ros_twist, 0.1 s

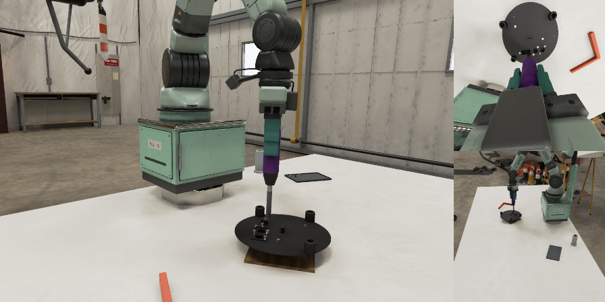R 368 -66 973, 0 -1 -100, 61 -80 1, 34. Camera 806 -572 1091, -74 65 -19, 66 75 2

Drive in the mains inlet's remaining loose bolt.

twist: {linear: {x: -0.004, y: -0.004, z: -0.005}, angular: {x: 0.00, y: 0.00, z: 0.00}}
gripper: {position: 0.000}
